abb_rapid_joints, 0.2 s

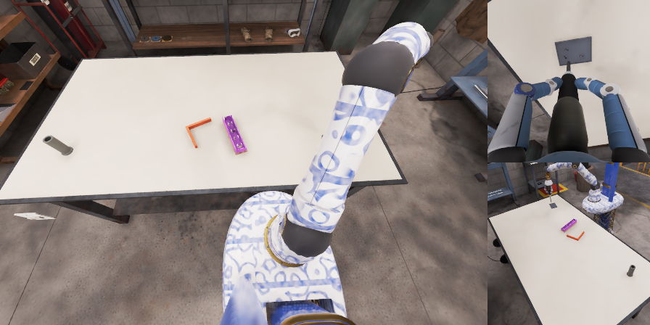R joints 18 36 -32 78 20 70 -90, 481 -327 181, 1 -1 -100, 77 64 0, 23, tips 0 -20 147, 16 10 146, -18 8 147. Torso joints 454. Base. Camera 5 148 700, 48 -2 -88, -5 -100 0
MoveAbsJ [17.8,36.3,-31.6,78.4,19.5,69.8,-90.3], vmax, fine, tool0;
g_MoveTo 22.6;
Set_thumb [0.0,-19.6,146.6];
Set_index [15.7,10.0,145.7];
Set_middle [-18.0,8.0,146.7];
Set_torso [454.0];
Set_base [0.0,0.0,0.0];

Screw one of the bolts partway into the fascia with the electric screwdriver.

MoveAbsJ [17.6,37.4,-33.2,77.3,20.8,70.4,-82.7], vmax, fine, tool0;
g_MoveTo 7.9;
Set_thumb [-1.0,4.8,133.7];
Set_index [-7.1,-6.1,129.7];
Set_middle [10.1,-10.4,126.6];
Set_base [0.0,-0.1,0.0];
